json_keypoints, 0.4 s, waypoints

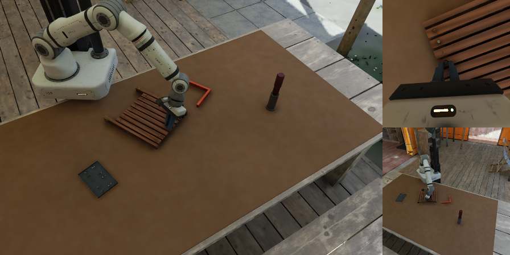R 290 529 801, 24 -25 -94, -72 -69 0, 13. Base. Camera 1133 662 1849, -62 -2 -78, -4 100 1
{"arm": {"points": [261.2, 559.2, 913.5, 301.8, 540.6, 800.9, 278.0, 517.5, 801.0]}, "base": [0.0, 0.0, 0.000]}

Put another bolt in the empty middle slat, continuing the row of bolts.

{"arm": {"points": [290.3, 530.4, 937.4, 322.6, 521.5, 821.0, 298.9, 498.3, 820.9]}, "base": [1.3, 0.0, 0.000]}
